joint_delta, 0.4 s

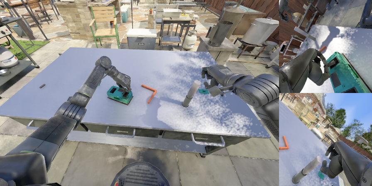R joints 35 55 -18 129 36 -70 31, 508 -263 256, 46 1 -89, 87 21 46, 7, tips 18 31 106, 18 64 108, 7 44 74, -10 40 66, -21 39 60. L joints 57 19 -27 61 72 -95 -91, 575 151 81, 21 -7 -98, 31 95 0, 1, tips 19 -34 107, 20 -55 108, 6 -45 63, -10 -43 56, -22 -42 51. Torso joints 266. Base. Head 6 45. Camera 104 7 593, 66 7 -75, 10 -99 -1

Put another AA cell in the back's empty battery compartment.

R500500500500500500500501t500500500i501500500m500500500r500500499l500500500 L503492496477492505518499t502490495i500509495m500500500r500500500l500500500 B500500500
